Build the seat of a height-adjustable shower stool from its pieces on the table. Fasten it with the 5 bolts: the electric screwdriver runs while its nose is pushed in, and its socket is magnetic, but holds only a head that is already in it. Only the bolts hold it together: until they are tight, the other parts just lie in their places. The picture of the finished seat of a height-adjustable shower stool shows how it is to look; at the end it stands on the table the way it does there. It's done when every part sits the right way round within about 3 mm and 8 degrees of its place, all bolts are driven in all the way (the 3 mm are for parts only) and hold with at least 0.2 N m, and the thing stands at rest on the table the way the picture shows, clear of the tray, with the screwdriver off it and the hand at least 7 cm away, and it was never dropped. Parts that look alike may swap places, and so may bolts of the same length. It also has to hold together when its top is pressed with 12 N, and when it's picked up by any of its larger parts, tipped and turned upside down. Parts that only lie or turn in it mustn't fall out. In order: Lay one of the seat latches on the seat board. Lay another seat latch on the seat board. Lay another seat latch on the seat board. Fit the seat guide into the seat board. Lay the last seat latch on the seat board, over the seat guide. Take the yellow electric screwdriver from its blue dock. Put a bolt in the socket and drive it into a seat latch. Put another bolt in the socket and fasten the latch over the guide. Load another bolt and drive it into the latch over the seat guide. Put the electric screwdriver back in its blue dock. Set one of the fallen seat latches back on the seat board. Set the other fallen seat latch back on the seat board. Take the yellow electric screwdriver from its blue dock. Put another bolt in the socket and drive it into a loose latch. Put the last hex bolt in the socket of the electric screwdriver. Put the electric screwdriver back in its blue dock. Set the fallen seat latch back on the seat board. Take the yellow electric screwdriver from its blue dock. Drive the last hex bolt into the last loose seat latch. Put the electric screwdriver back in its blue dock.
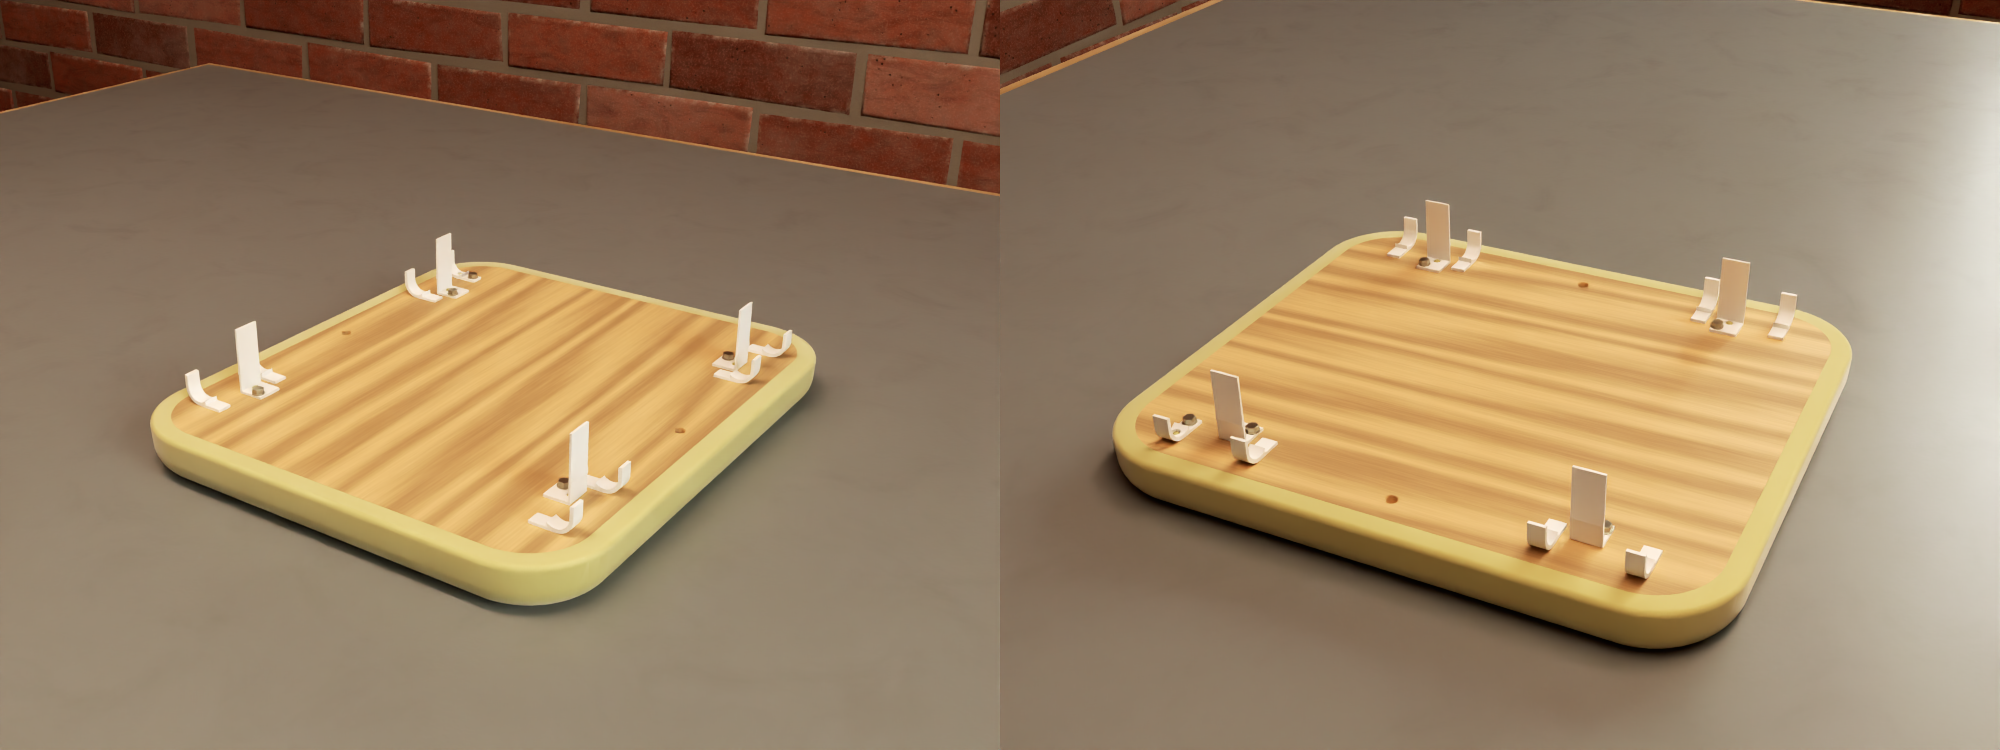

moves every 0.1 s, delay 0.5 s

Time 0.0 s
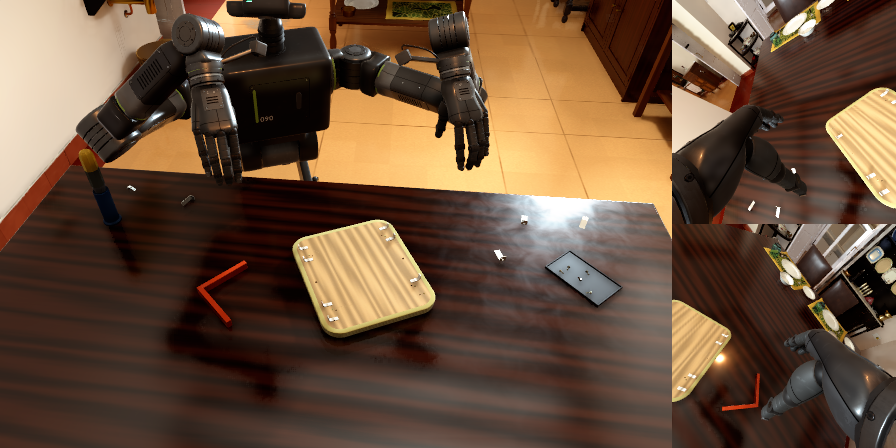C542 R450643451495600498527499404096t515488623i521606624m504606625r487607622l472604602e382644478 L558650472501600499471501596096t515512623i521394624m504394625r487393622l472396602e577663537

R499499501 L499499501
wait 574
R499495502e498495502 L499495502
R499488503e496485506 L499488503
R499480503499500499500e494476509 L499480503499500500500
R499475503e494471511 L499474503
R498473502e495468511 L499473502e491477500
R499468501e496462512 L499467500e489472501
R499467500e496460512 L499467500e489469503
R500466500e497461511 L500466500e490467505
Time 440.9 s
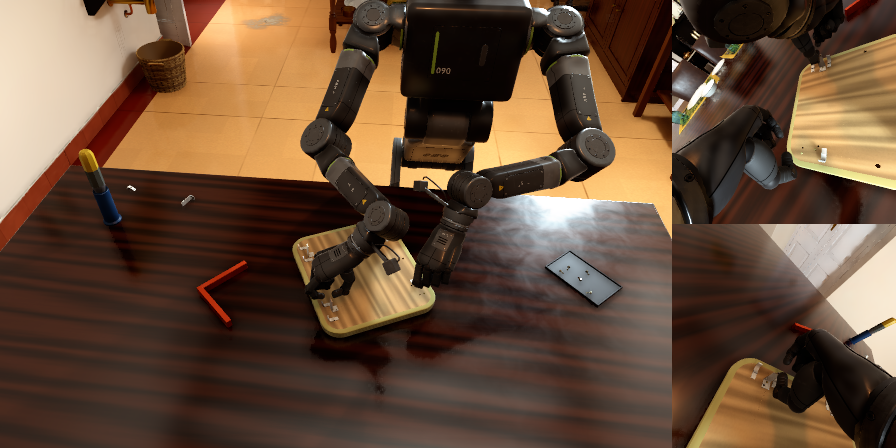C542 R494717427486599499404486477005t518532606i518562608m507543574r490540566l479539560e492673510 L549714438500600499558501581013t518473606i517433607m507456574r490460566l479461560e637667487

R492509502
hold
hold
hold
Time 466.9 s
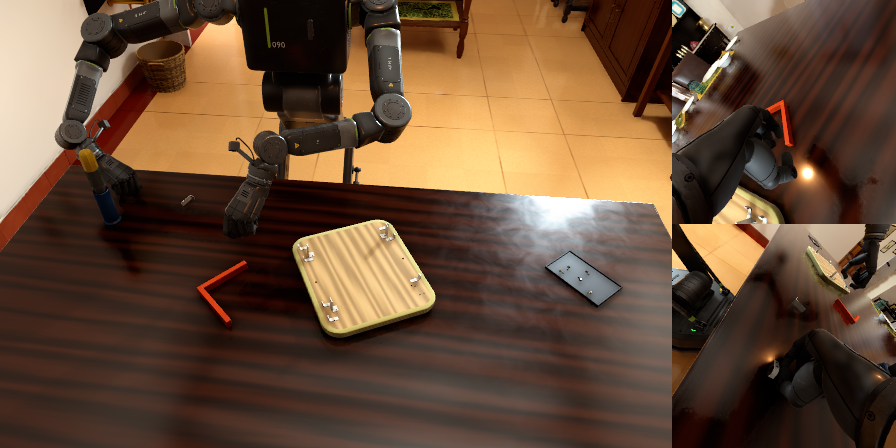C542 R350737539503600494594495467000t517542606i519551607m507545563r490543556l478541551e338647605 L444714476500600499558501581013t518473606i517433607m507456574r490460566l479461560e532667526

R502495505
R503495506
R503495505
R503495504
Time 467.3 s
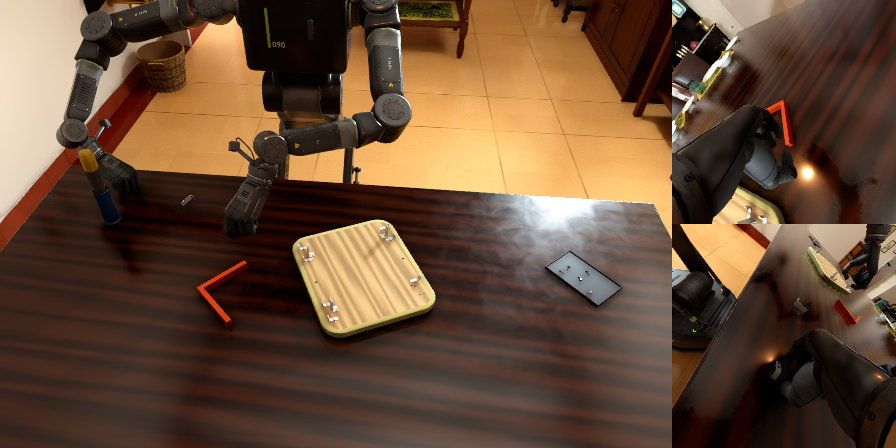C542 R350737540503600494594495467000t517542606i519551607m507545563r490543556l478541551e337646606 L444714476500600499558501581013t518473606i517433607m507456574r490460566l479461560e532667526

R502495503
R500493500t503514491i503487492m500500501
R497488491t501506495i501495496m500500502r500500503l500499501
R495484484t500496500i499505499m500499507r500499504l501498505
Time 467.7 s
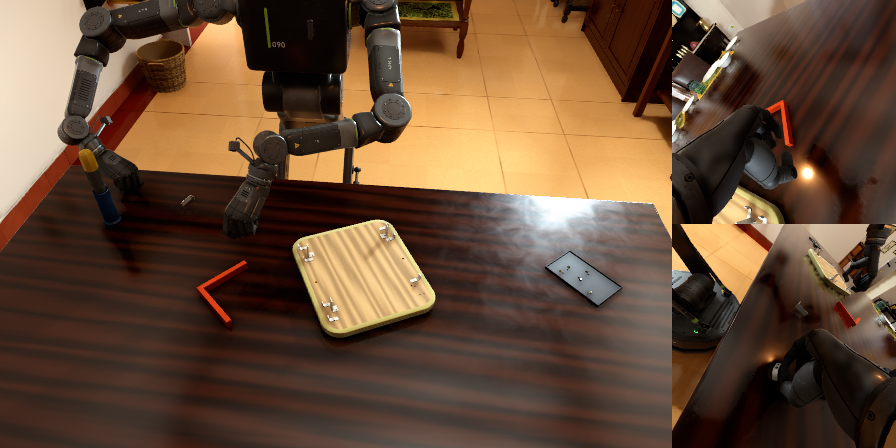C542 R351735542503600494594495467000t517542606i519551607m507545563r490543556l478541551e337644608 L444714477500600499558501581013t518473606i517433607m507456574r490460566l479461560e532667526

R495484483t500491500i499510500m500499510r500498508l501498507
R496488488i499509501r500499504l500499506
R498494495m500500505
R500497499r500500502l500500502
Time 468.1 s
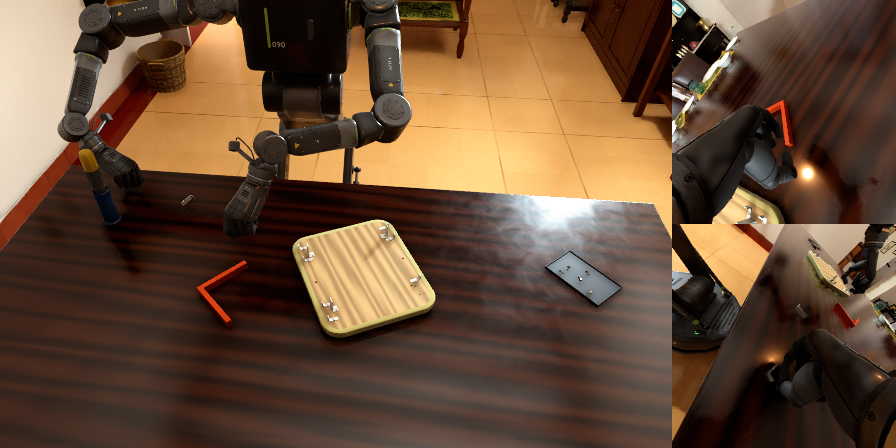C542 R351733543503600494594495467000t517542606i519551607m507545563r490543556l478541551e336642609 L444714477500600499558501581013t518473606i517433607m507456574r490460566l479461560e532667526

Rr500499503
Rr500500502
Rr500500501
hold
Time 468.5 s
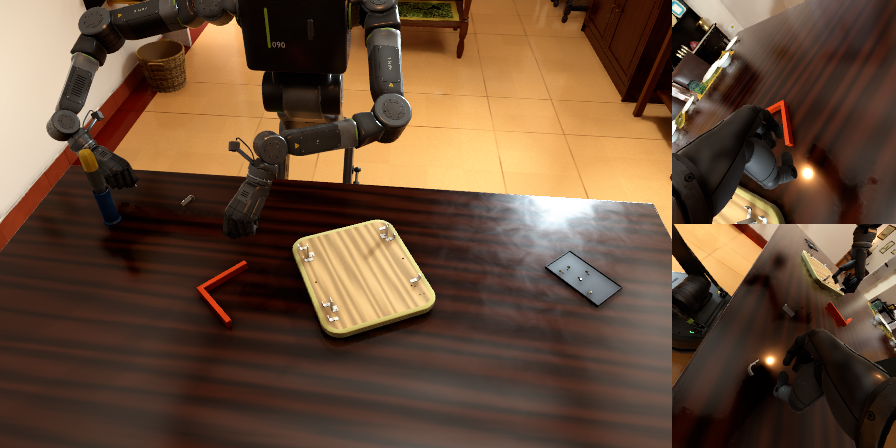C542 R349728536503600494594495467004t517534606i518561607m507544573r490541563l479539558e337644606 L444714476500600499558501581013t518473606i517433607m507456574r490460566l479461560e532667526

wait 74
R500499501502502499500 L508492499
R499500502505505498500 L517483497
R498500504509508496500 L526473496
R497499505511511495500 L529469498
R496499505512512494500 L527471499
R496500504512512494500 L521478499
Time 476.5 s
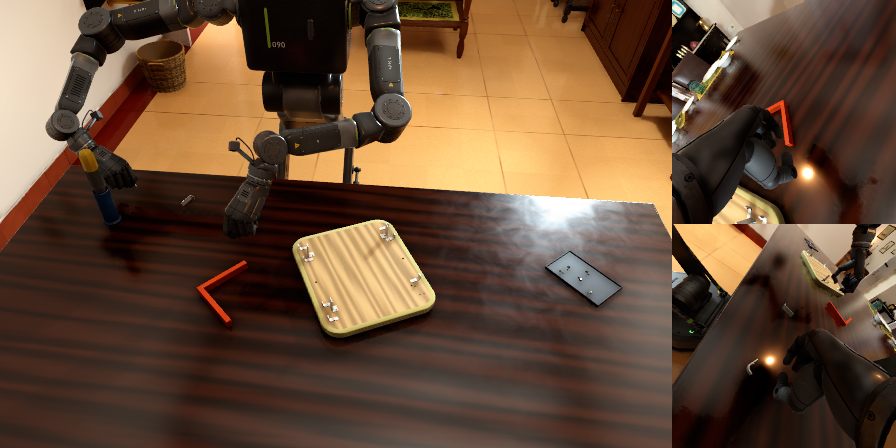C542 R348728536503600494594495467005t517533606i518561607m507544574r490540566l479539560e337644606 L444714476500600499558501581013t518473606i517433607m507456574r490460566l479461560e532667526

R495501504512512494500 L512487499
R495501505512512495500
R496501506512512495500
R496501506512512494500
